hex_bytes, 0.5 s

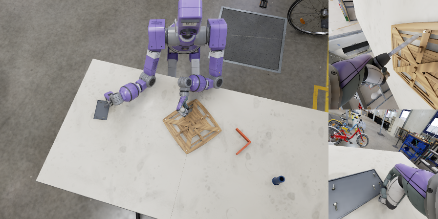R -457 1672 788, -18 98 -11, -52 0 85, 1, tips 17 35 106, 18 59 108, 7 44 74, -10 40 66. L 102 1544 621, 56 42 -71, 83 -26 50, 0, tips 35 -64 102, 20 -38 67, 5 -37 66, -10 -35 60. Base. Camera 1689, -3 92 40, 100 3 0

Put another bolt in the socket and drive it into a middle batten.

8E17E68F08457F96B0F218007F38007FA80D800800800800800800800800800800800800800FFF800800800800800800800800800800800800800800800
